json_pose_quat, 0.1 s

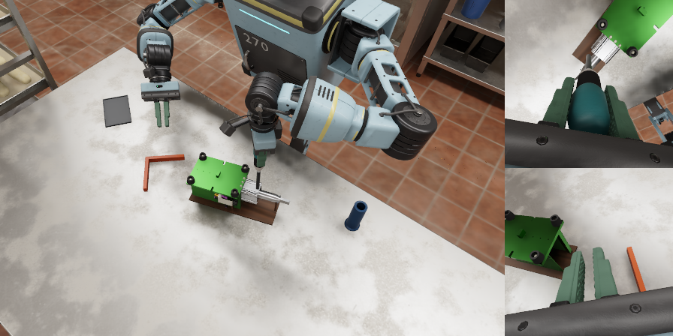R 447 -140 202, 60 59 -54, 70 -71 0, 12. L 429 213 309, 1 -1 -100, -70 -72 0, 34. Base. Camera 914 551 1074, -47 -35 -81, -62 79 2
{"right": {"position": [0.447, -0.140, 0.202], "rotation": [0.181, -0.811, -0.332, -0.446], "gripper": 0.012}, "left": {"position": [0.429, 0.213, 0.309], "rotation": [0.003, 0.927, -0.376, 0.005], "gripper": 0.034}, "base": [0.000, 0.000, 0.000]}

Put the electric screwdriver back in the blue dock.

{"right": {"position": [0.447, -0.139, 0.201], "rotation": [0.181, -0.812, -0.331, -0.446]}, "left": {"position": [0.402, 0.253, 0.311], "rotation": [0.003, 0.927, -0.376, 0.003], "gripper": 0.001}}
